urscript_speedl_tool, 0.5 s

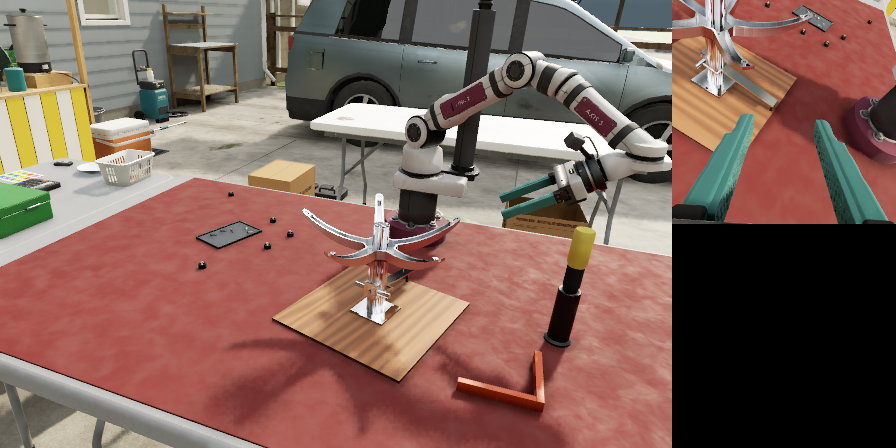R 349 336 885, -80 52 29, 22 -19 96, 52. Camera 557, 1 40 92, 100 -3 0

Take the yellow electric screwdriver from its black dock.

speedl(in_tool([-0.146, -0.080, -0.115, 1.17, 0.43, -0.30]), a=5)
rq_move(90)
